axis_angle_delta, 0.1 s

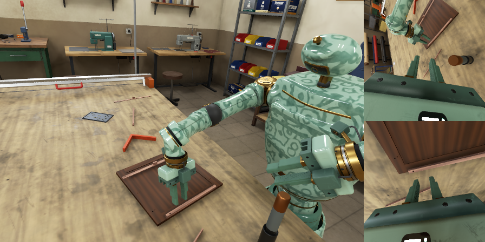R 643 -15 75, -6 23 -97, -97 -23 0, 26. L 525 189 299, 37 -67 -64, -50 43 -75, 26. Base. Camera 898 413 598, -43 -78 -45, -89 45 8

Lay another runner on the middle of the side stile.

right position: 0.9 0.2 0.2; rotation: 0.15 0.01 -0.99 16.7
left position: 0.0 0.0 0.0
base: 0.0 0.0 0.0
